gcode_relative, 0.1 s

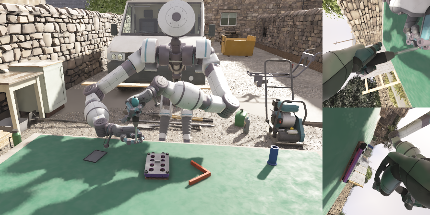R 799 -136 126, 82 57 -1, -57 82 7, 0, tips 25 49 133, 28 66 135, 9 55 82. L 860 -124 277, 90 19 -39, -22 97 -4, 0, tips 85 -118 97, 30 -39 89, 7 -40 73. Base. Camera 1878 126 689, -94 -12 -33, -13 99 0

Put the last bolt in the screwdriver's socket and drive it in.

T1 M100 (thumb) -0.1 -3.8 0.0
T1 M100 (index) -0.5 4.3 0.0
T1 M100 (middle) 0.0 0.3 2.6
